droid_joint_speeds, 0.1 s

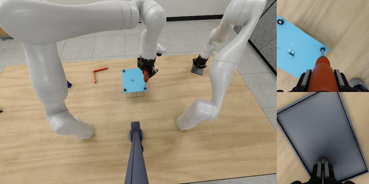R joints -21 47 11 91 -12 42 -14, 519 -569 28, 0 0 -100, -79 -62 0, 2. L joints 49 25 -18 79 8 76 -13, 299 -86 290, 1 -1 -100, -81 -59 0, 37. Camera -96 -5 807, 47 -4 -88, -8 -100 0

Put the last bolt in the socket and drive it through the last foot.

[0.00, 0.00, 0.00, 0.00, 0.00, 0.00, 0.00, 1.00, -0.01, 0.02, 0.00, 0.01, 0.00, -0.02, 0.01, 1.00]
